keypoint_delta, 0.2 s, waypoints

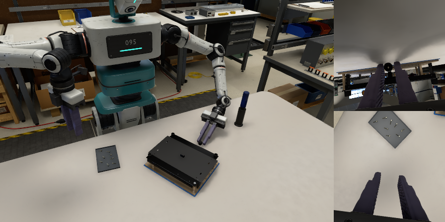R -317 522 635, -1 100 0, 80 0 -60, 34. L 192 766 857, -50 42 -76, 83 0 -55, 20. Base. Camera 782, 1 57 82, 100 -2 0

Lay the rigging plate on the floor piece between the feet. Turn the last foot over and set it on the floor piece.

R500500500500500500501500501 L500499500484501511517502489 B500500500
